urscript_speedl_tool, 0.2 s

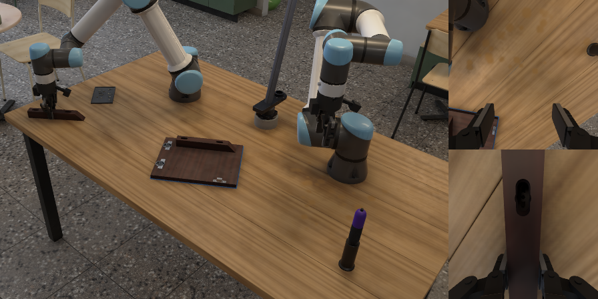R -685 1079 1723, 0 100 0, -5 0 -100, 29. L 331 806 1208, 1 100 0, 9 0 -100, 68. Camera 1866, 2 59 81, 100 -4 0

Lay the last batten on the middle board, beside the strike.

speedl(in_tool([0.000, 0.000, -0.011, 0.00, 0.00, 0.00]), a=5) # right
rq_move(197) # right
speedl(in_tool([0.007, 0.028, 0.005, 0.00, 0.00, -0.17]), a=5) # left
rq_move(51) # left
